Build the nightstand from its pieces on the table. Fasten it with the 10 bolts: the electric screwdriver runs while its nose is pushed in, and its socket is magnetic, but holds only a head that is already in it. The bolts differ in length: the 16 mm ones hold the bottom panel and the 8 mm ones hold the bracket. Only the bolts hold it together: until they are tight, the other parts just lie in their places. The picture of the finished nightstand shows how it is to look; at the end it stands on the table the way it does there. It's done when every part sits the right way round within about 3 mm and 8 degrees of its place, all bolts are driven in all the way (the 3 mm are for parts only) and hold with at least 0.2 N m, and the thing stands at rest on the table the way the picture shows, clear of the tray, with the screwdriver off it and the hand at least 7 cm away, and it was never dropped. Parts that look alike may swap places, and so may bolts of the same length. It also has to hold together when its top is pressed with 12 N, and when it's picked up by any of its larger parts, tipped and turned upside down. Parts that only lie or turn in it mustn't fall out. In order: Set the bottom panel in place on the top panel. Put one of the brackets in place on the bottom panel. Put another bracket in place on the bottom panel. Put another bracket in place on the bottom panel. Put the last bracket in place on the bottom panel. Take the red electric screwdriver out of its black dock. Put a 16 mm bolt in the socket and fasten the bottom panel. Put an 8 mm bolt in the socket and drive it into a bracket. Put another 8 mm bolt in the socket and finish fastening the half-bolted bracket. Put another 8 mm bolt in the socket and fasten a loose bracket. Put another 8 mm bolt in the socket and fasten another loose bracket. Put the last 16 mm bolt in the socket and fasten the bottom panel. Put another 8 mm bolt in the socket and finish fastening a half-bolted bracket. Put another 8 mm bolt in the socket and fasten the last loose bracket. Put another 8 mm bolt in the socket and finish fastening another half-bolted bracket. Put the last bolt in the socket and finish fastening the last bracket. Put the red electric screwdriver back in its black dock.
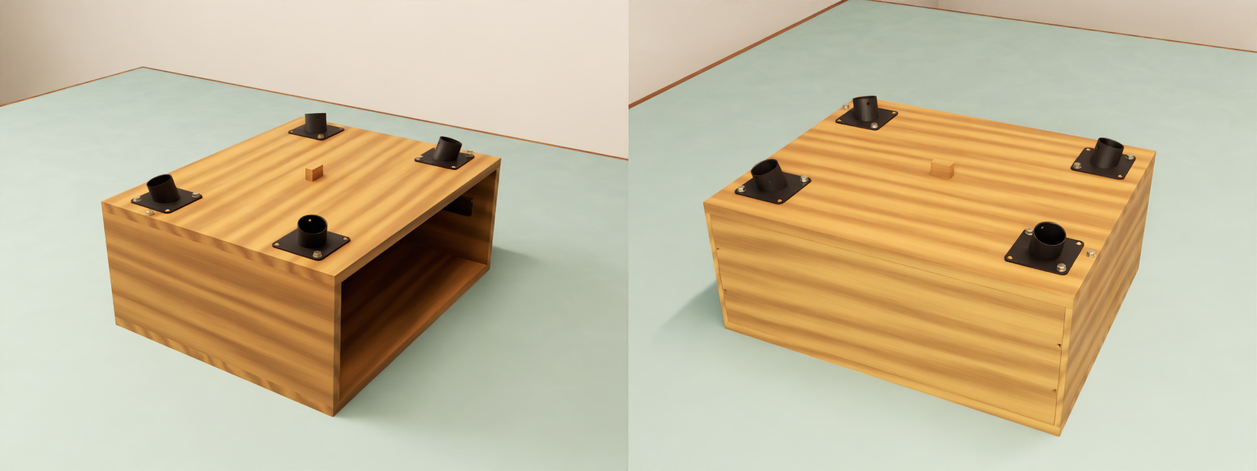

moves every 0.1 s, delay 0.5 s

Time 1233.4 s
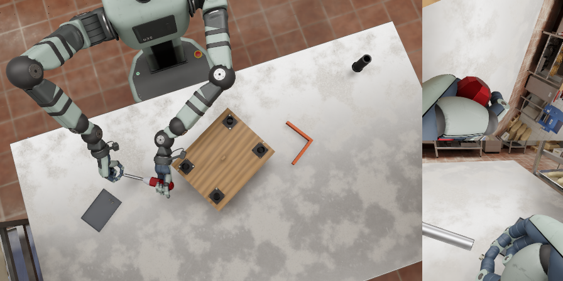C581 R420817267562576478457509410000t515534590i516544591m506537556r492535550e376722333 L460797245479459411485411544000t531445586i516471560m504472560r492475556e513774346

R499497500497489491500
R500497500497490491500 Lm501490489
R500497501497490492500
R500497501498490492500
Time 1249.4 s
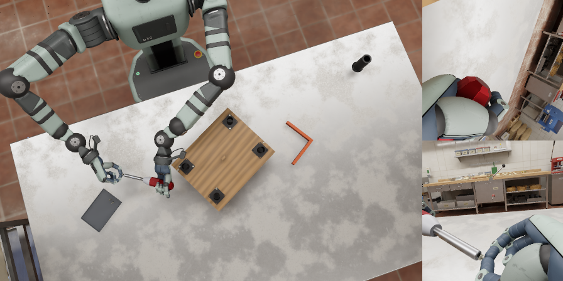C581 R422812265586550488498480402000t515534591i516544592m506537556r492535550e354746334 L460797245479459411485411544000t530445585i516471560m505472560r493475556e513774346

R501497502503506507500 Lm499490489
R501497503503508509500
R501497503504509510500
R501497502504509510500
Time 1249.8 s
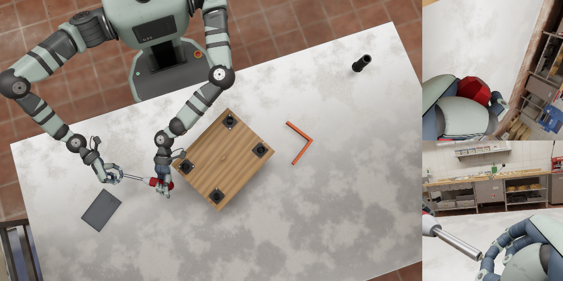C581 R423813265586550488498480402000t515534591i516544591m506537556r492535550e355747333 L460797245479459411485411544000t531445585i517471560m505472560r493475556e513774346

R502497502504509510500
R502497503504509511500 Lm500490489
R502497503505508511500
R502497502506508510500
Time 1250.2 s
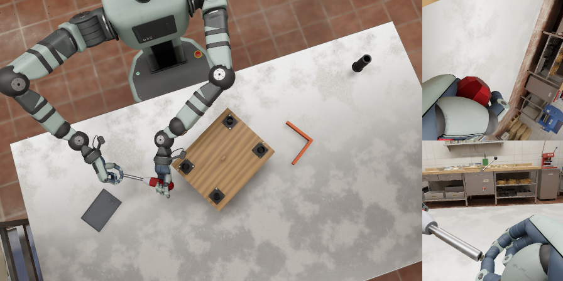C581 R423813265580558484492484402000t515534591i516544592m506537556r492535550e357740334 L460797245479459411485411544000t531445585i517471560m504472560r493475556e513774346

R501497502509507508500 Li502491486
R501497501513504505500 Lt498496498
R501498501514502503500
R501498501511501503500
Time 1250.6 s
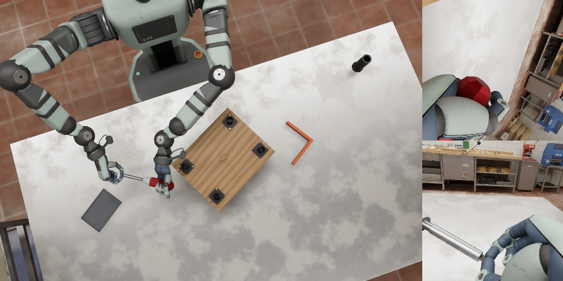C581 R422813265567571478481488403000t515534591i516544592m506537556r492535550e364730334 L460797245479459411485411544000t531445585i517471560m504472560r493475556e513774346

R501498502504502504500i500497499
R502499502494504505500
R502499503487505506500
R501499504484506506500i501497498
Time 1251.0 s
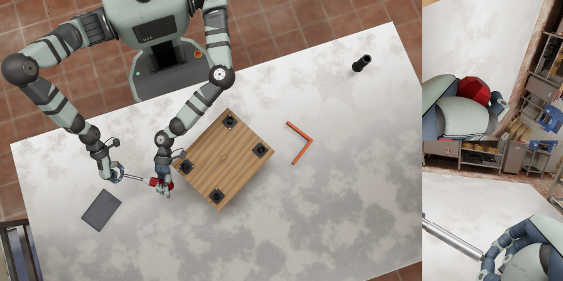C581 R422812265557580482473498404000t515534591i516544592m506537556r492535550e374721335 L460797245479459411485411544000t531445585i517471560m504472560r493475556e513774346

R501498503484506506500
R501500503485505506500 Lm501490489
R502500503490504505500 L501498501i501491486
R502499502500503503500
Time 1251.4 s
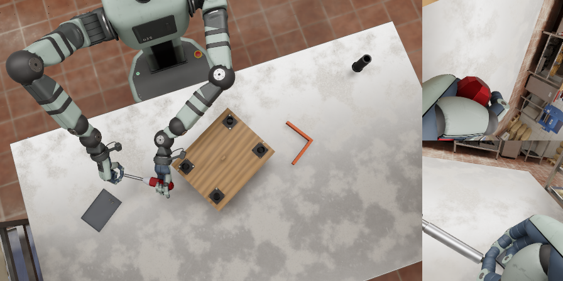C581 R422812265553584487470505405000t514535590i516544592m506537556r492535550e379718335 L459797245479459411485411544000t531445585i517471560m504472560r493475556e513774346

R501498501508502502500
R500498501510501501500 Lm500490489
R499498502508501500500 Lt498495498r499490486
R496499502505501500500
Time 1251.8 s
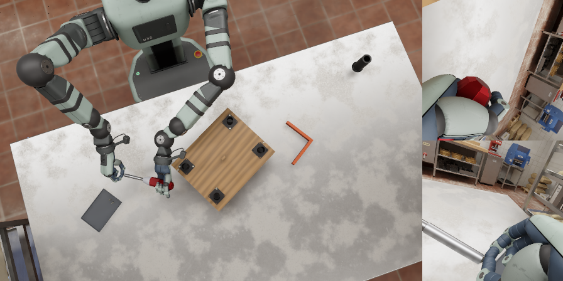C581 R422812265543583465463481409000t515535590i516543591m506537556r492535550e387718333 L460797245479459411485411544000t531445586i517471560m504472560r493475556e513774346

R494500503
R494501503
R496501503 L501498502501500501500t497495497
Lr499490487
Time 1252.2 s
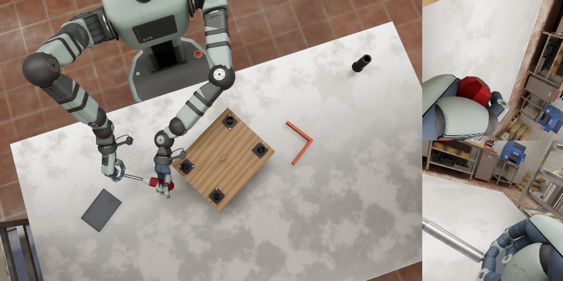C581 R422812265538586466460482410000t515535590i517543591m506537556r492535550e390717333 L460797245479459411485412544000t531445586i516471560m505472560r493475556e513774346

hold
Li502491486
Lm499490489
Lt498495496
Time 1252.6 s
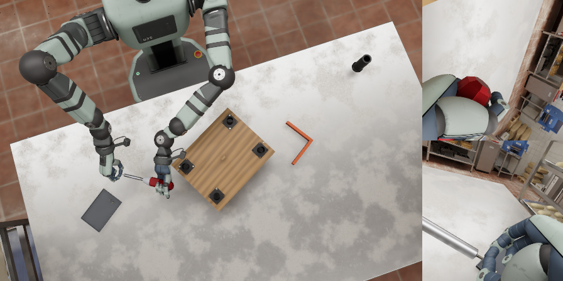C581 R420812266538587470459486410000t515535590i517543591m506537556r492535550e388716334 L460797245479459411485412544000t531445586i516471560m505472560r492475555e513774346

hold
hold
hold
Lm500490489
Lt498496498
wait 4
Lt499496498m501490489
hold
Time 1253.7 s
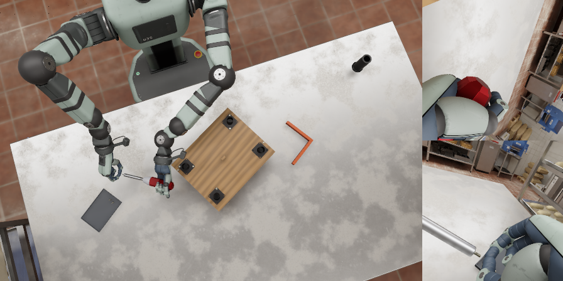C581 R420813266538587470459486410000t515535590i517543591m506537556r492535550e388716334 L460797245479460411485411544000t530445585i516471560m504472560r492475556e513774346

Li503491486
hold
Lt498496497
Lm500490489
hold
Li502491486
hold
hold
Lt498497498
Lm499490489
Li501491486
Lr500490488
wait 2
Lt498497499
Lm500490489
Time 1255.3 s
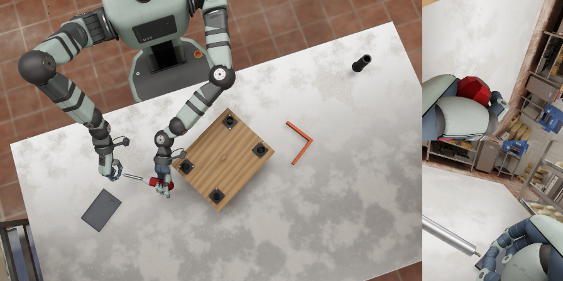C581 R420813266538587470459486410000t515535590i517543591m506537556r492535550e388716334 L460797245479460411485411544000t531445585i517471560m505472560r492475556e513774346

hold
hold
hold
Lt498496498r499490487
hold
hold
Lm501490489
hold
hold
hold
Li502491486m500490489
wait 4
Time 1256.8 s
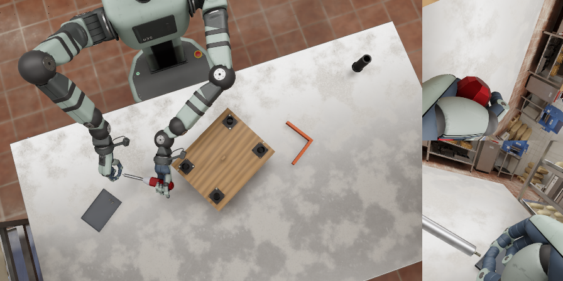C581 R420813266538587470459486410000t515535590i517543591m506537556r492535550e388716334 L460797245479460411485411544000t530445586i516471560m505472560r493475556e513774346

hold
Lt499495497
hold
Lm499490489
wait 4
Lm500490489
hold
Lt498496498
hold
hold
hold
R500498502t500502499i500498499
R498496502t500499500i500501500m500500502r500500502 L502498501500500500500
R496495503t500497500i499504500m499500505r500499505 L504494501500500499500m501490489
R495494504t500496501i499505501m499500505 L507487502499500498500
R496494504m500500505r500499504 L509477504498501496500
R497495504m500500502 L511467505497502492500r499490487
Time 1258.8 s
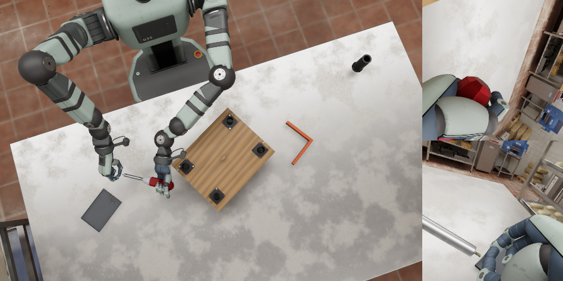C581 R420813266538587470459486410000t515535590i517543591m506537556r492535550e388716334 L460797245479460411485411544000t531445586i516471560m504472560r493475556e513774346

Ri500501500m500500501 L512458506497502490500m500490489
Rt500499500 L513454507496502489500
R504496502499499501500 L517457509495502487500
R511491502499497501500 L524464512494502485500
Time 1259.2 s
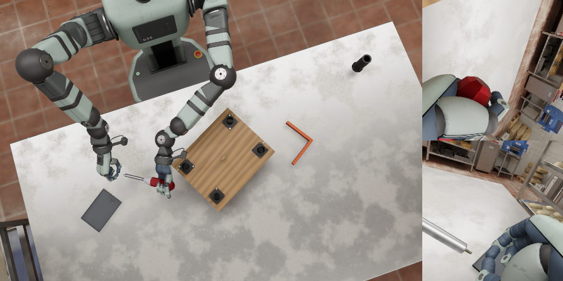C581 R418811267538587470459486410000t515533590i516546591m505536560r492534554e386715336 L461795245478459411484412545000t531445586i516471560m505472560r493475556e514773346

R522486503499494502500 L532474516494503483500
R533483505499491504500 L540485519493504481500
R542484506498489505500 L546493522492504479500m499490489e533475523
R548488507497486505500 L548497524492504478500
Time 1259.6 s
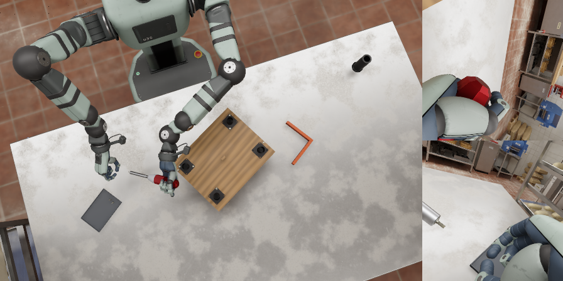C581 R417810268538587470459486410000t515531591i516548592m505536562r492533555e385715337 L466779247470458414473418550000t531445586i516471560m505472560r493475556e522763348

R550492507497485506500 L547497525492504478500
R551496507497484506500 L546497524491504478500
R552498507497483506500 L547497524491504478500
R552499507497483507500 L546497524491504478500
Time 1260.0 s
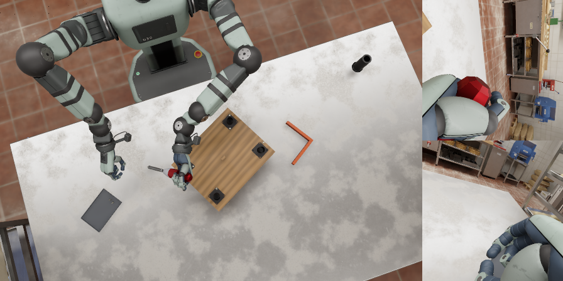C581 R425805268537588472467484407000t515531591i516548592m505536562r492533555e390712339 L478768253456459420456432559000t531445586i516471560m505472560r493475556e535752354

R552499507496483507500 L546497524491504478500m500490489
R552500507496483506500 L546498524492504478500
R552500507497483506500 L544498523492504480500
R552499507497484506500 L539499521493503483500
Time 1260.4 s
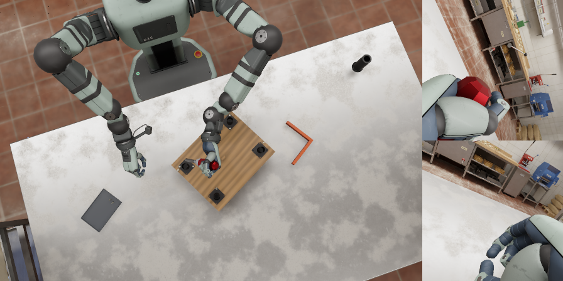C581 R447802271535590476490478403000t515531591i516548592m505536562r492533555e402710339 L498767263439467428441458569000t531445586i516471560m504472560r492475556e548743366

R552499507497483506500 L531503517495502487500
R551499507497483506500 L519507511498502492500t497496497m501490489
R550499506497483506500 L510510506499501496500
R549499506497484506500 L503510503
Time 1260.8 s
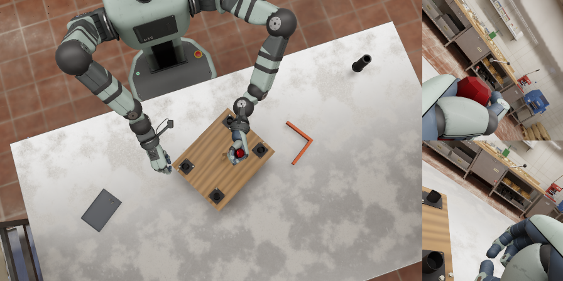C581 R469802273531593480517474405000t515531591i516548592m505536562r492533555e415712339 L518767273427480435436487576000t531445586i516471560m504472560r492475556e558741378

R550501506497484506500 L499509501t498496498
R550505508497484506500e524527491 L498506501
R546509508497486505500e518532485 L498502501
R539513506497489504500 L498500500500500499500m500490489
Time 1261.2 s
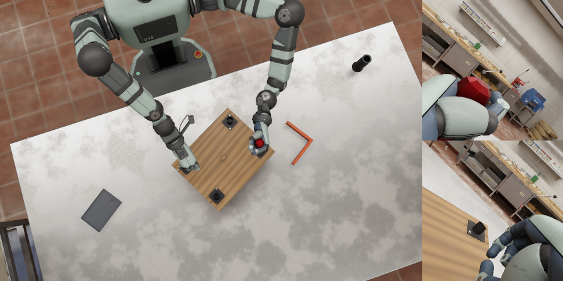C581 R492802276527595483543473414000t515531591i516548592m505536562r492533555e427717339 L532770280422490439438505578000t531445586i516471560m504472560r492475556e564743385

R530514505498492503500e518531493
R520510504499494502500
R509506503 L498498502
R502502502499499500500
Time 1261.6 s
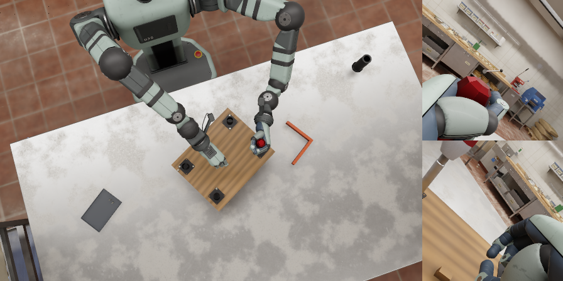C581 R515804278521597485565475428000t515531591i516548592m505536562r492533555e438725338 L533774280421490439438506579000t530445585i516471560m505472560r492475556e565746384

hold
hold
Lt498497498
hold
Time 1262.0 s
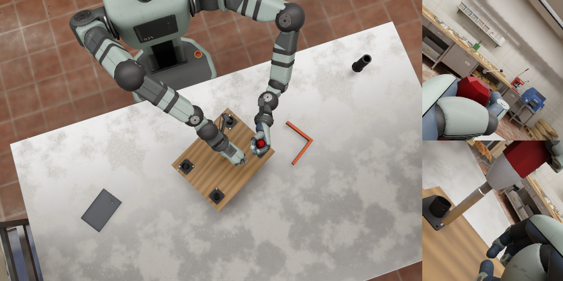C581 R528809280518597486574477437000t515531591i516548592m505536562r492533555e445737335 L533774280421490439438507578000t530445585i516471560m505472560r492475556e565746384

hold
hold
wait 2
Lm499490489
hold
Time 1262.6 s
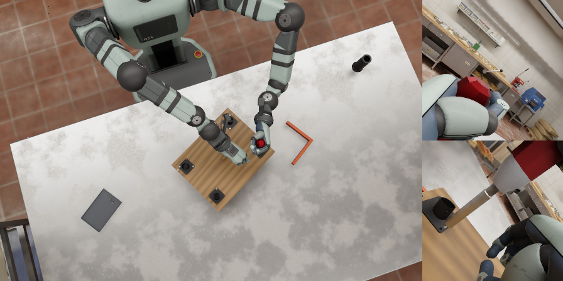C581 R530810280518597485576477439000t515531591i516548592m505536562r492533555e446738335 L533774280421490439438507578000t530445585i516471560m505472560r492475556e565746384

hold
hold
Lt499496498m500490489
hold
hold
hold
Lm501490489
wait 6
Lt498496498
hold
Lm500490489
hold
hold
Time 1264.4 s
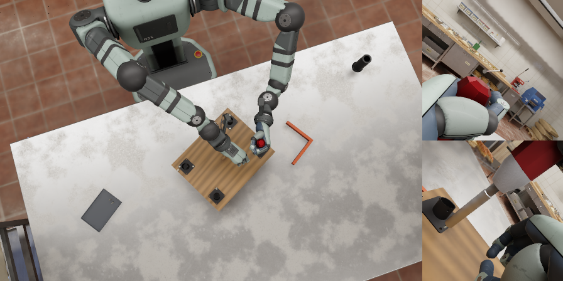C581 R530810280518597485576477439000t515531591i516548592m505536562r492533555e446738335 L533774280421490439438507578000t531445585i516471560m505472560r492475556e565746384

hold
hold
hold
hold
Li501491486
hold
hold
Lt498496498
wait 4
Li502491486
Lm499490489
hold
hold
Lm500490489
L499499501
L499500502
L499500502
L499501502
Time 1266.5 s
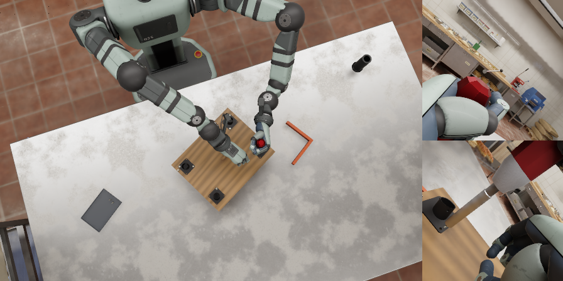C581 R530810280518597485576477439000t515531591i516548592m505536562r492533555e446738335 L533774280421490439438507578000t530445586i516471560m504472560r492475556e565746384

L499502501
L499502501m501490489r500490487
L498502501
hold
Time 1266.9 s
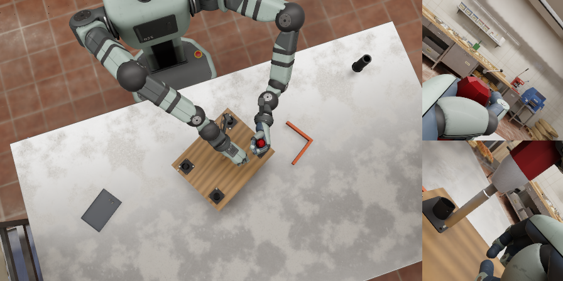C581 R530810280518597485576477439000t515531591i516548592m505536562r492533555e446738335 L533775281421490439438507579000t530445586i516471560m504472560r492475556e565746384

L498502501
hold
hold
hold
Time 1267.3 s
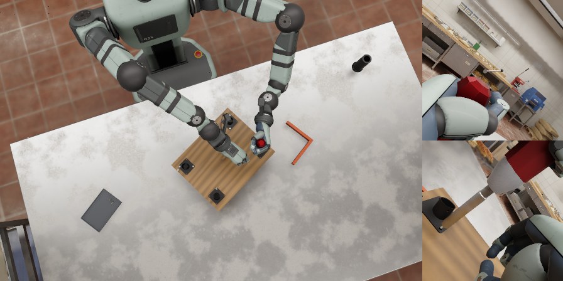C581 R530810280518597485576477439000t515531591i516548592m505536562r492533555e446738335 L534776281421490439438507578000t530445586i516471560m505472560r493475556e565747383

hold
hold
hold
hold
Lm499490489r499490487
hold
hold
hold
hold
Lm500490489
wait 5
Lm501490489
L499499501
L499497501
L499496501
L498494502r499490488
L497495502t497496497
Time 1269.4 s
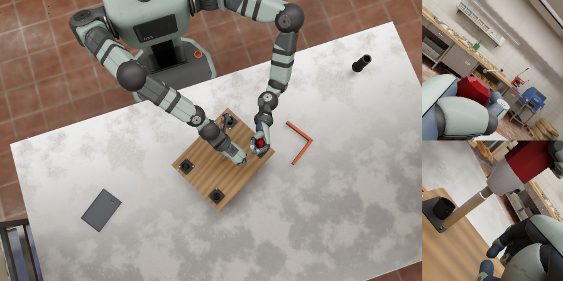C581 R530810280518597485576477439000t515531591i516548592m505536562r492533555e446738335 L533776281421491439439507579000t530445586i516471560m504472560r493475556e565747383

L498499502m500490489
L498501501
L499502500
L498502501
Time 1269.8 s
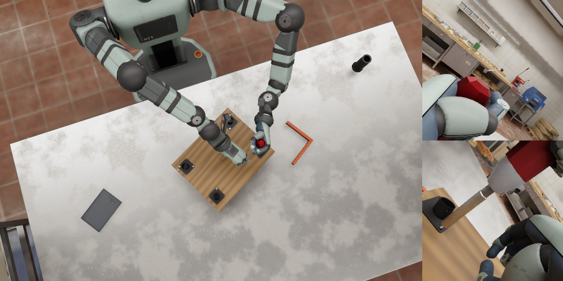C581 R530810280518597485576477439000t515531591i516548592m505536562r492533555e446738335 L534776281421491439438507579000t530445586i516471560m505472560r493475556e565746384

L498501501
L498500501t498497498
Lr499490487
hold
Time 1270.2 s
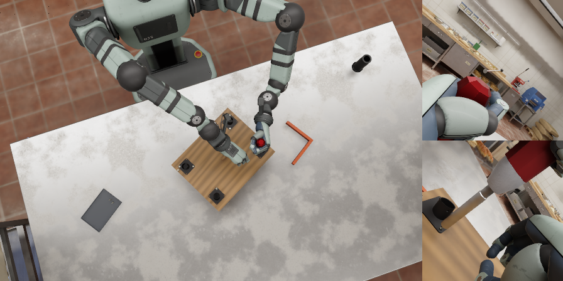C581 R530810280518597485576477439000t515531591i516548592m505536562r492533555e446738335 L533775281421491439438507578000t530445585i516471560m505472560r493475556e565746384

hold
Li502491486
Lt499497499m499490489
hold
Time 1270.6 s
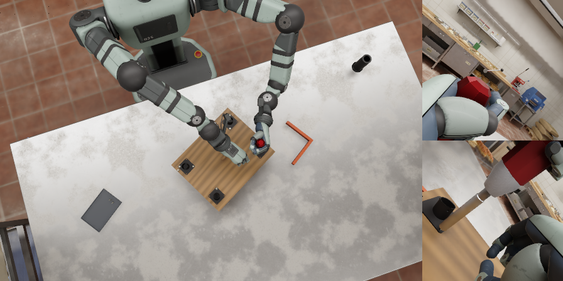C581 R530810280518597485576477439000t515531591i516548592m505536562r492533555e446738335 L533777281421491439438507578000t530445585i516471560m505472560r493475556e565747383

L499499501
L499501501
L498504501m500490489
L498506501
L499506501
L499506501
Lm501490489
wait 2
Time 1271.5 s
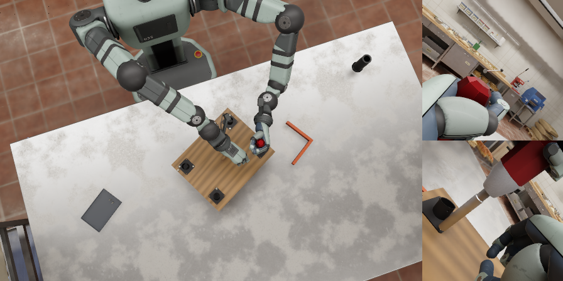C581 R530810281518597485576477439000t515531591i516548592m505536562r492533555e446738335 L533777281421490439438507578000t530445585i516471560m504472560r492475556e565748383

hold
hold
hold
L499505500
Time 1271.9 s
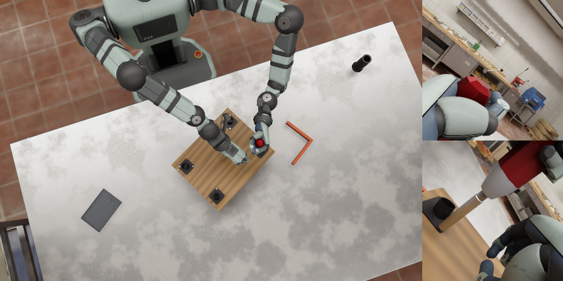C581 R530810281518597485576477439000t515531591i516548592m505536562r492533555e446738335 L533777281421491439438507579000t530445585i516471560m504472560r492475556e565748383

hold
L499505501t498496498
L499505501m499490489
hold
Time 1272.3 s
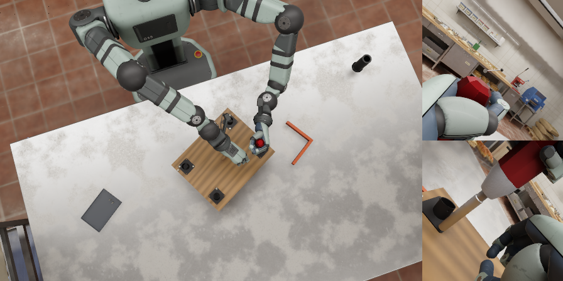C581 R530810281518597485576477439000t515531591i516548592m505536562r492533555e446738335 L533778281421491439439507579000t530445585i517471560m505472560r492475556e565748383

L500505501
L500506501
hold
hold
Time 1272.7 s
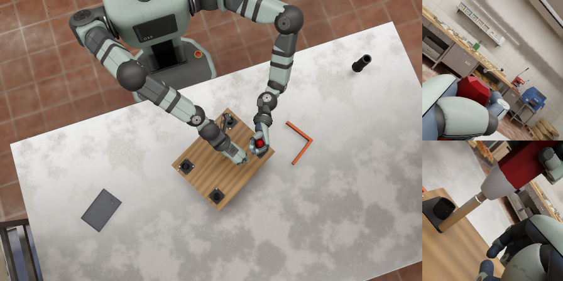C581 R530810281518597485576477439000t515531591i516548592m505536562r492533555e446738335 L533778281421491439439507579000t530445586i517471560m505472560r492475556e565748382

hold
hold
Lm500490489
L499506501
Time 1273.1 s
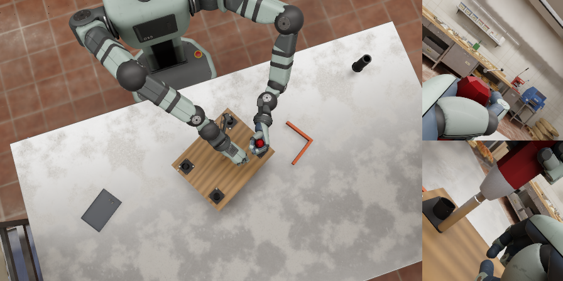C581 R529810281518597485576477439000t515531591i516548592m505536562r492533555e446738335 L533778281421491439439507579000t530445586i517471560m504472560r492475556e565748382

hold
hold
hold
Lt498495497
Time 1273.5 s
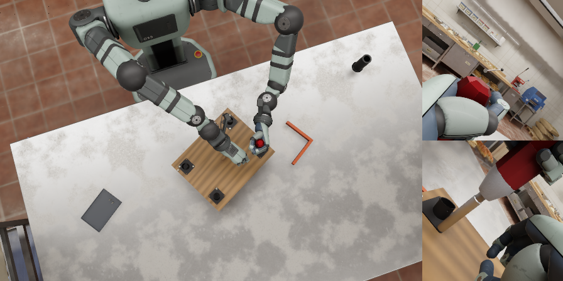C581 R530810281518597485576477439000t515531591i516548592m505536562r492533555e446738335 L533778281421491439438507579000t530445586i517471560m504472560r492475556e565748382

hold
Lm501491488
hold
hold
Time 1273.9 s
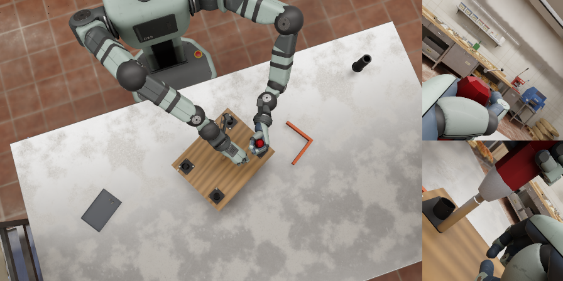C581 R530810281518597485576477439000t515531591i516548592m505536562r492533555e446738335 L533779281421491439438507578000t530445586i517471560m504472560r492475556e565749382

hold
hold
Lm500490489
L500506501
hold
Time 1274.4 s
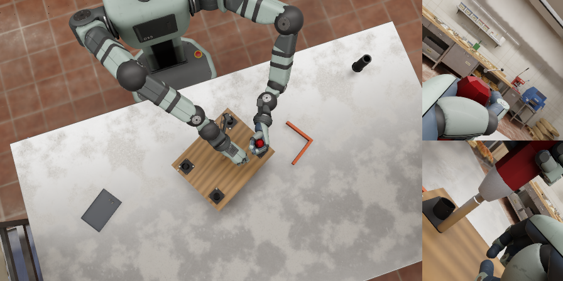C581 R530810281518597485576477439000t515531591i516548592m505536562r492533555e446738335 L533779281421491439439508579000t530445585i517471560m505472560r492475556e565748382

hold
Lt498496498
Lm499490489
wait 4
L499504500i501492485
L499501501
L500495501
L500488501
L499482501
L498474502
L498479503m501490489
L498484502
L498492500
